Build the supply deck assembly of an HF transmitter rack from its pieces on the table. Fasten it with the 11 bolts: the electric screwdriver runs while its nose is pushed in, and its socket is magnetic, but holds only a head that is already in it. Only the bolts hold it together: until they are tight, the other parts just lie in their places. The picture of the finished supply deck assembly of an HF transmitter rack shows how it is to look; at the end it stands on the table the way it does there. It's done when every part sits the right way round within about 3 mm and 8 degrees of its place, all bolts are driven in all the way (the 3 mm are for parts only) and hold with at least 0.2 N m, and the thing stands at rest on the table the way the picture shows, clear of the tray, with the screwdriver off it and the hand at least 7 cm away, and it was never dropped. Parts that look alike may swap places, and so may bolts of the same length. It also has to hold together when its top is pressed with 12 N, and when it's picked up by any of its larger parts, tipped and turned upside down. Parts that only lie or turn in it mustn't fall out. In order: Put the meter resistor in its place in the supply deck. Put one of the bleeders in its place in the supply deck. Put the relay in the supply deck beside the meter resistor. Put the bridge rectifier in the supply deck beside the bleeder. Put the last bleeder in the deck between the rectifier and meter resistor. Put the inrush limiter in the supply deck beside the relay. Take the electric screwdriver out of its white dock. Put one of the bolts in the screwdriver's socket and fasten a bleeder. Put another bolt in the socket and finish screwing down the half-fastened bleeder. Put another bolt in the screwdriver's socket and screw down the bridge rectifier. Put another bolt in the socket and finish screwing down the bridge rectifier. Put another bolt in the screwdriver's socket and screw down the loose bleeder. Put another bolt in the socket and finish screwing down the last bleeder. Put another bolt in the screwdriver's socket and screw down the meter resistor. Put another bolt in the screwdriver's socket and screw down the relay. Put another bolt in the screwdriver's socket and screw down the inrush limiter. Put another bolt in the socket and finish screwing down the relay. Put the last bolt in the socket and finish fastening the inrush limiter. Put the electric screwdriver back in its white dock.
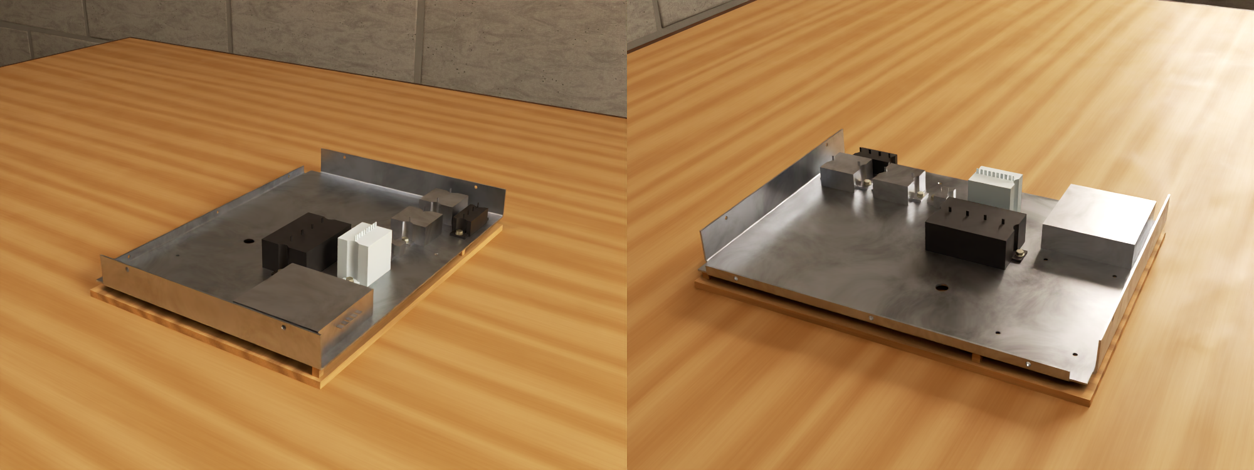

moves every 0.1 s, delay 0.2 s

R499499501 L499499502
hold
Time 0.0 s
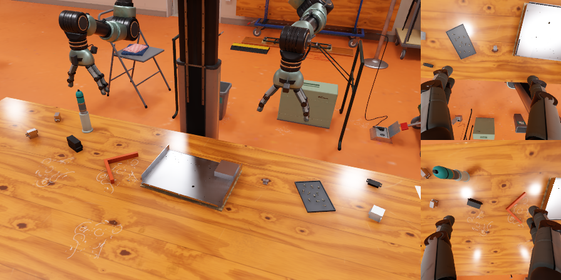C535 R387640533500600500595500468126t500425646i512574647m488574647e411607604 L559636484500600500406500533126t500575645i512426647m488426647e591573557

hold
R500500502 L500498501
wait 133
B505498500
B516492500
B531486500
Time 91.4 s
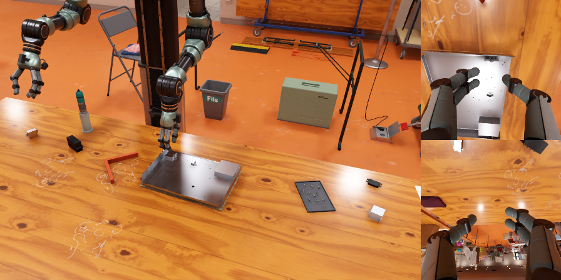C535 R329646531482582446595500468050t500466646i512533646m488533647e354600640 L465687510497600497539504592039t500529645i512472646m488472646e492607584

B504537500
B505544500
B506549500
B506555500
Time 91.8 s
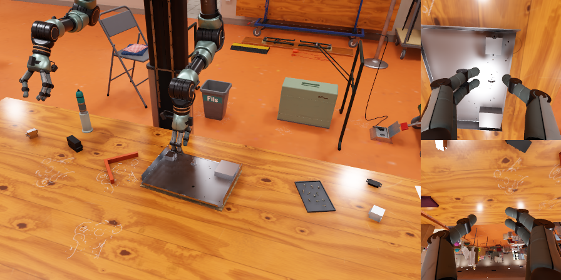C535 R342646525482582446595500468050t500466646i512533646m488533647e364600636 L477687504497600497539504592039t500529645i512472646m488472646e501607579

L501500500 B507559500
B507564500
B508566500
B508571500
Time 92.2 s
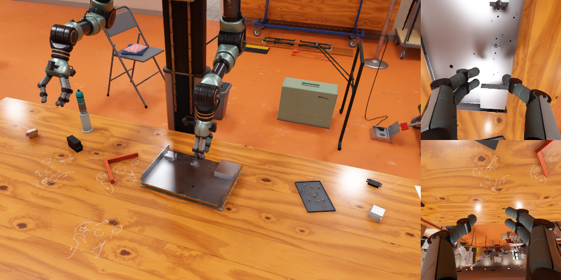C535 R366646513482582446595500468050t500466646i512533646m488533647e390600623 L501687492497600497539504592039t500529645i512472646m488472646e528607567

B508572500
B508571500
B509573500
B509573500
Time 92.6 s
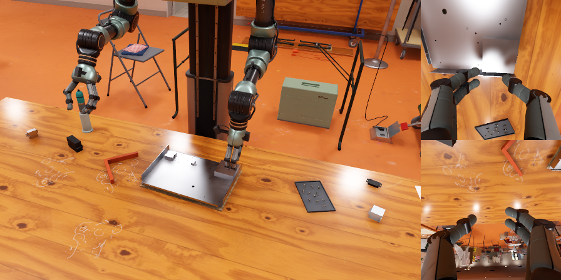C535 R395646500482582446595501468050t500466646i512533646m488533647e418600610 L529687479497600497539504592039t500529645i512472646m488472646e556607554

B508571500
B507567500
B507566500
B507561500
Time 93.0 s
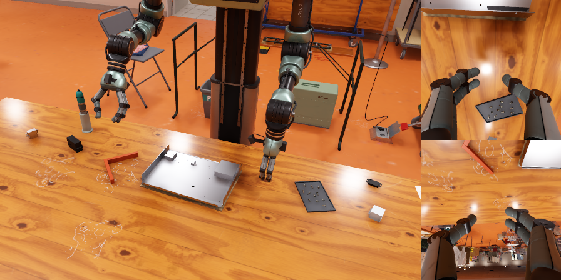C535 R422646487482582446595501468050t500466646i512533646m488533647e446600597 L557688466497600497539504592039t500529645i512472646m488472646e584607541

B507557500
B506551500
B505545500
L499499501500500499500 B505539500
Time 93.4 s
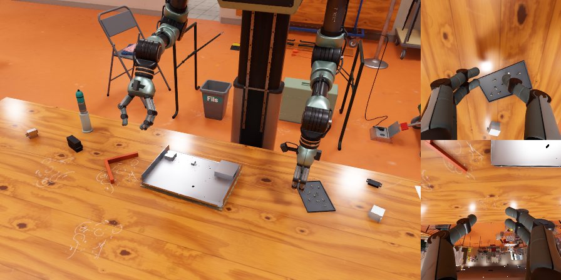C535 R445645477481582446595501468050t500466646i512533646m488533647e468600587 L580688456497600497539504592039t500529645i512472646m488472646e606607530

B504533500
B503526500
B502518500
B501510500
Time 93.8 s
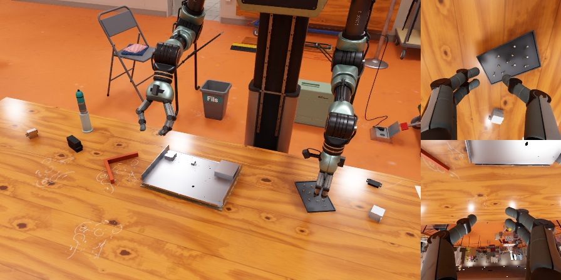C535 R458645470481582446595501468050t500466646i512533646m488533647e481600581 L593688449497600497539503592039t500529645i512472646m488472646e619607524

hold
hold
hold
hold
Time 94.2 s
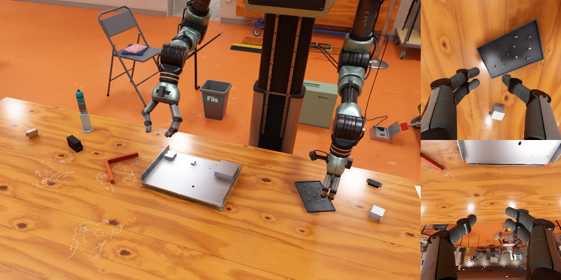C535 R460645469481582446595501468050t500466646i512533646m488533647e484600579 L595688448497600497539503592039t500529645i512472646m488472646e621607523

hold
hold
hold
hold
